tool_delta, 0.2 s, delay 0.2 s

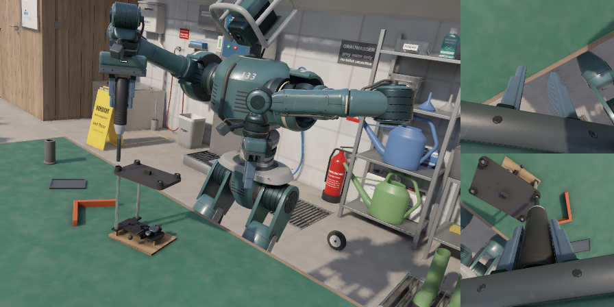R -253 209 984, 0 100 0, -95 0 -30, 32. L 92 357 928, 0 100 -1, -4 1 100, 30. Base. Camera 1348, 4 30 95, 99 -13 0

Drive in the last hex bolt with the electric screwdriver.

R501500505500500500468 L500500500 B500500500
